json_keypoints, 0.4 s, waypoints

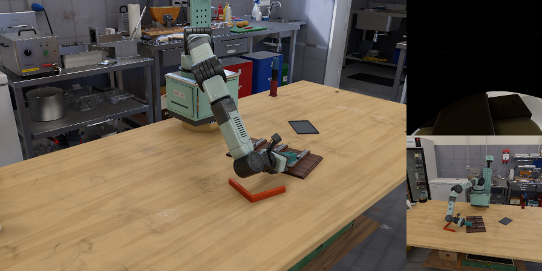R 520 -41 49, 2 98 -18, -100 3 1, 5. Camera 1220 -1065 647, -69 60 -40, 66 75 0
{"arm": {"points": [517.7, -158.7, 71.0, 532.9, -41.0, 49.1, 508.0, -40.4, 49.4]}}

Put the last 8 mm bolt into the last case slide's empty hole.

{"arm": {"points": [519.3, -158.5, 69.5, 534.2, -40.7, 48.0, 509.8, -40.1, 48.3]}}
